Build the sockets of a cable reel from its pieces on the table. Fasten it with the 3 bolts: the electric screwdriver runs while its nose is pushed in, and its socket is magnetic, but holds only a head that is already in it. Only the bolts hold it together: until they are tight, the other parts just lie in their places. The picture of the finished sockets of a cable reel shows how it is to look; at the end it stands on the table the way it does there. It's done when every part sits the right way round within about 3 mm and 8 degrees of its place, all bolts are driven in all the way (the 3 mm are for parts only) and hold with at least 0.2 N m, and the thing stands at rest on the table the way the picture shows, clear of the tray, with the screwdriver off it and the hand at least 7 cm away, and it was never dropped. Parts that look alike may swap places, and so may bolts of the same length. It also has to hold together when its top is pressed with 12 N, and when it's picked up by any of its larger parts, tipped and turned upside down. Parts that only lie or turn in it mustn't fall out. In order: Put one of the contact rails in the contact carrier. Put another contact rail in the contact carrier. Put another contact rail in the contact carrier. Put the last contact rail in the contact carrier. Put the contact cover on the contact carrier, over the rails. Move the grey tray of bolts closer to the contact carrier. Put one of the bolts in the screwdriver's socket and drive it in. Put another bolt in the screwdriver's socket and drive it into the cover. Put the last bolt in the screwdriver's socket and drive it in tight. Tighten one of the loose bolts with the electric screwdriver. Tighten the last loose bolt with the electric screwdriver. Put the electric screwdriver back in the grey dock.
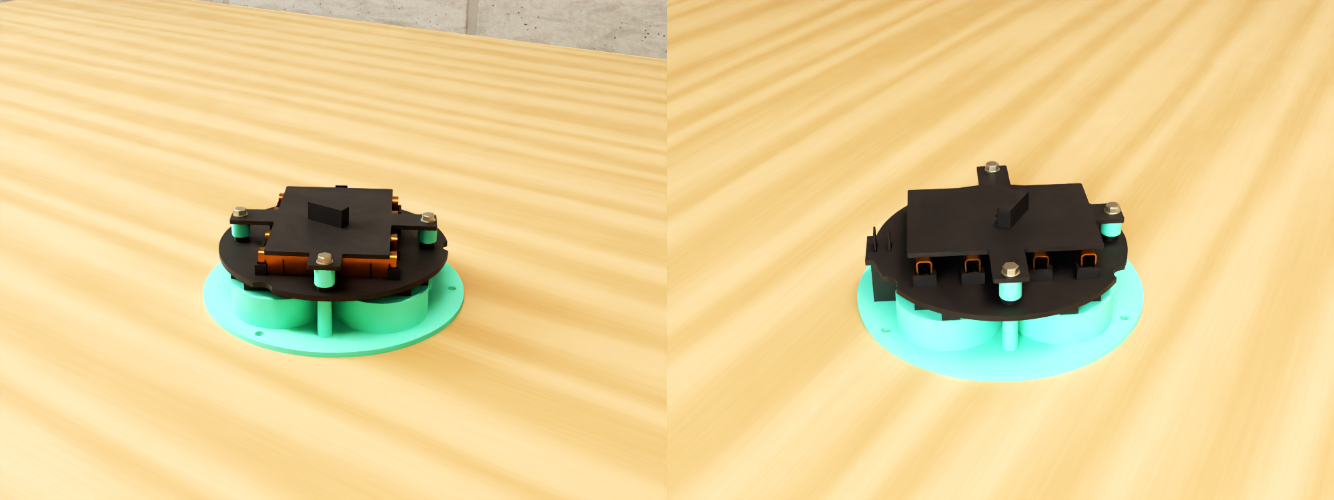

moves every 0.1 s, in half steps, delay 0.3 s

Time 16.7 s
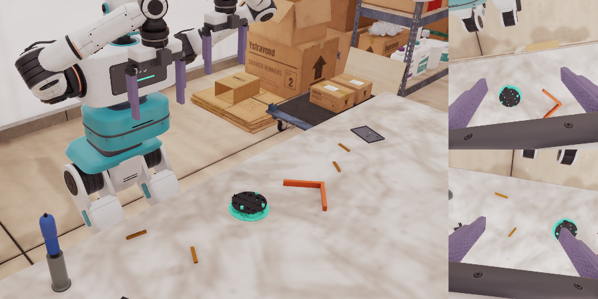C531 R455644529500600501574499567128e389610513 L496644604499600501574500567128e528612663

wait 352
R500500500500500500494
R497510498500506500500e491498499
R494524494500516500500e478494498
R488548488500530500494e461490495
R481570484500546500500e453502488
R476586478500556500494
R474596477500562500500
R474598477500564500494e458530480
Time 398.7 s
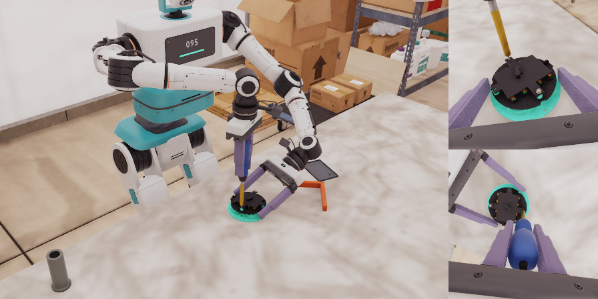C531 R510694534499600499453499412035e435619530 L514730542425547453447501585118e553676646

R503502499
R500504500
Re497494501
R500502500
hold
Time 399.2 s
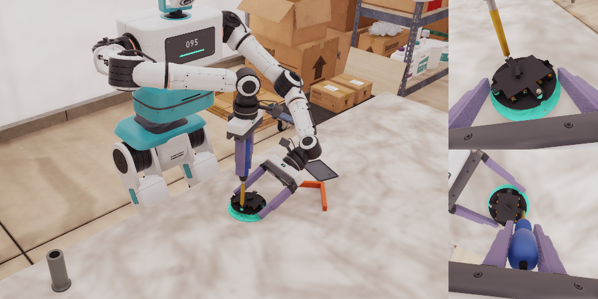C531 R510694534499600499453499412035e435619530 L514730542425547453447501585118e553676646

hold
hold
hold
hold
hold
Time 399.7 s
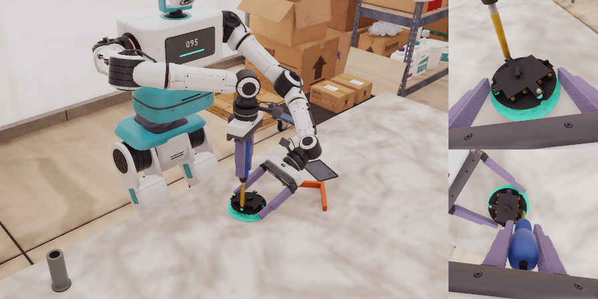C531 R510695534499600499453499412035e436618530 L514730542425547453447501585118e553675645

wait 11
R499496502
R499498502
hold
R500502500
hold
R500500500
R500500500
hold
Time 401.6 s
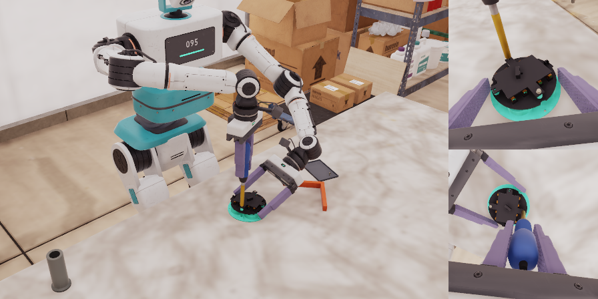C531 R510695534499600499453499412035e435618530 L514730542425547453447501585118e553675645

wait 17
L500500500500500500494
hold
hold
L500500500500500500504
hold
hold
L500500500500500500494
hold
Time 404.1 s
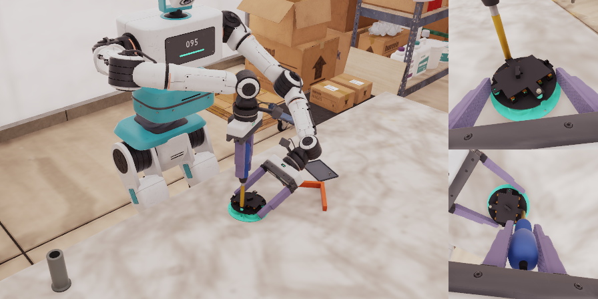C531 R510695534499600499453499412035e435619530 L514730542425547453447501585112e553675645

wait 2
L500498500500500500494
hold
L498500499500500500494
L498502499
L498504499
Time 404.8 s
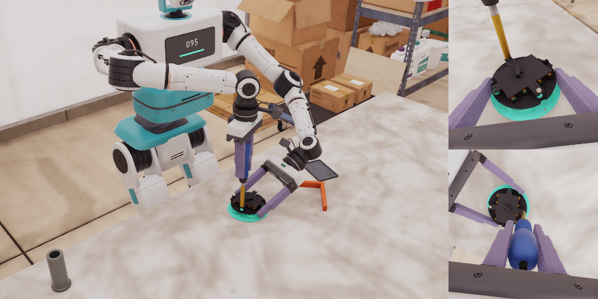C531 R510695534499600499453499412035e435619530 L514730542425547453447501585107e553675645

L498506499
hold
hold
hold
L498508499
hold
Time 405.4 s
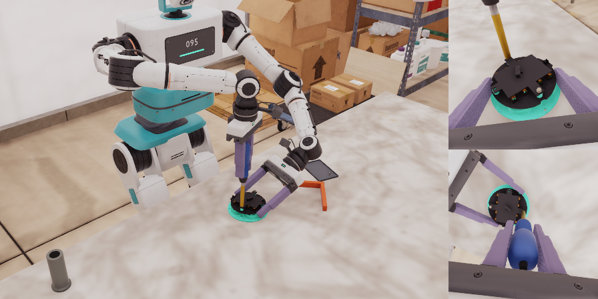C531 R510695534499600499453499412035e435619530 L514730542425547453447501585107e553676645

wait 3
R500502500
R500506500
R500508500
R500512500
R500512500
hold
R500510500503500499500
hold
hold
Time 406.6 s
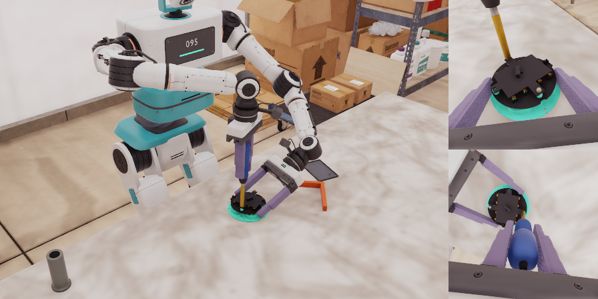C531 R510696534499600499453498412035e436619530 L514730542425547453447501585107e552676645

R500510500
hold
hold
hold
hold
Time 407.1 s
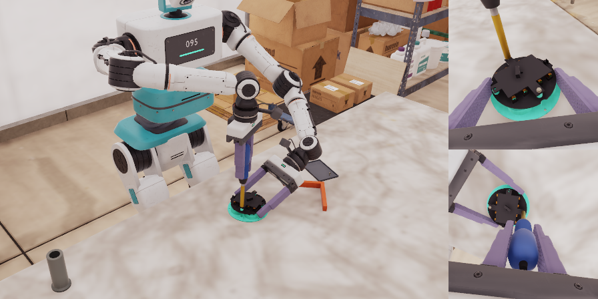C531 R510696534499600499453499412035e436619530 L514730542425546453447501585107e552676645

R500508500
hold
hold
hold
hold
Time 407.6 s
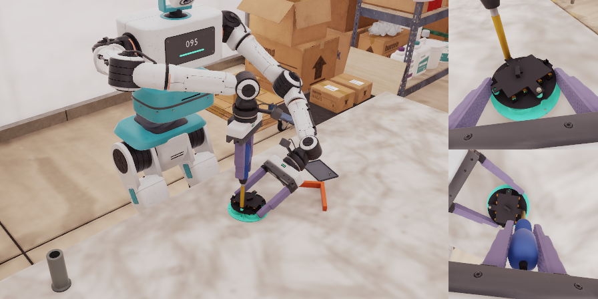C531 R510696534499600499453499412035e435619530 L514730542425546453447501585107e552676645

hold
R500506500
R500500500
R500498500
R500500500
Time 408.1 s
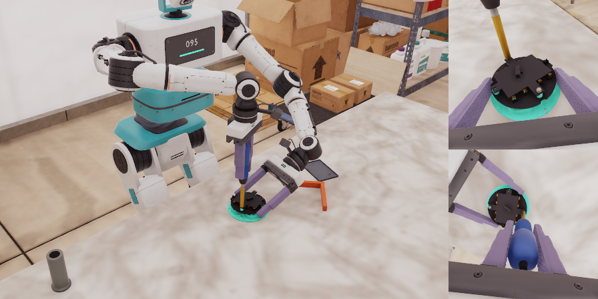C531 R510696534499600499453499412035e435619530 L514730542425546453447501585107e553676645

hold
hold
hold
hold
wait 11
R502498501 L498508499501500498490
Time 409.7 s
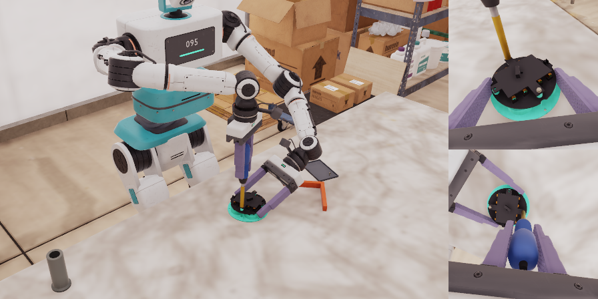C531 R510696534499600499453499412035e435619530 L514730542425546453447501585107e553676645

R500494500
R500492500
R500488500
R500484500
R500478500
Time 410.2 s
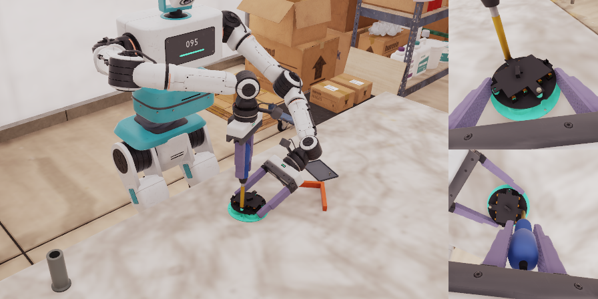C531 R510696534499600499453499412035e435619530 L514730542425546453447501585107e553676645

R500478500 L498506499
L498504499
L498500499501500498514
L498500499501500498513
L498498499
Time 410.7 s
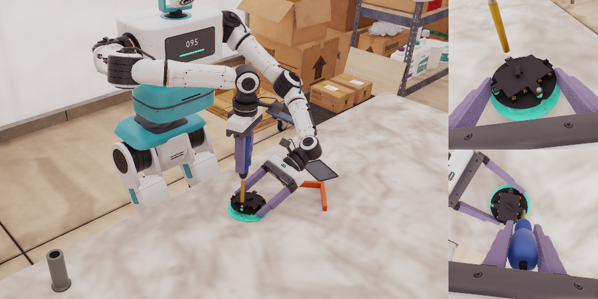C531 R510691534500600500453500412035e435617531 L514730542425546453447501585107e553676645

hold
R500498500
hold
hold
hold
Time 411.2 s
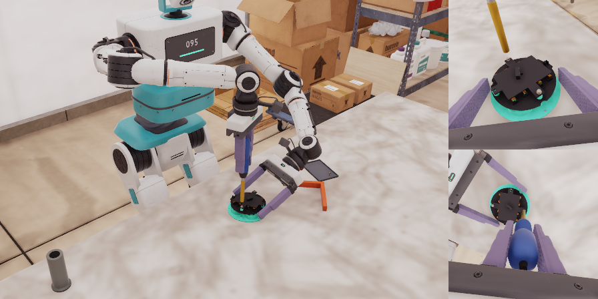C531 R510691534499600500453500412035e435617531 L514730542425547453447501585120e553675645

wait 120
L500500500500500500505
hold
hold
hold
L500498500
L503494502500500500497
L509488505
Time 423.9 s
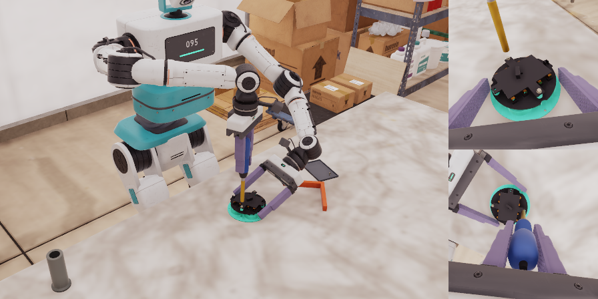C531 R510691534499600500453500412035e435617531 L514730542425547453447501585121e553675645

L517480510e521484512
L525470517
L533456522
L538444525
L543436526
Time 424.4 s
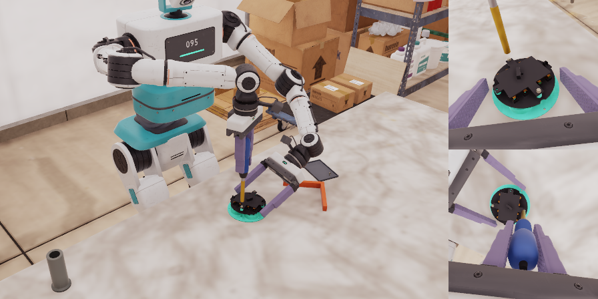C531 R510691534499600500453500412035e435617531 L516728543425547453447501585122e555674647

L545430527
L545428527498502499500
L544432528496504495500
L545450529489510484500
L549474534481518473494e520468526
